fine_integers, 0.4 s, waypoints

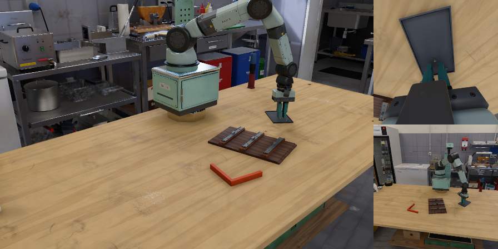R 350 295 29, 3 -2 -100, 62 79 0, 15. Camera 1220 -1065 647, -69 60 -40, 66 75 0
35009,29521,2888,10127,29381,-137,1508

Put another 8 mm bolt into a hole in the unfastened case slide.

35022,29510,1876,10256,29337,-142,1808
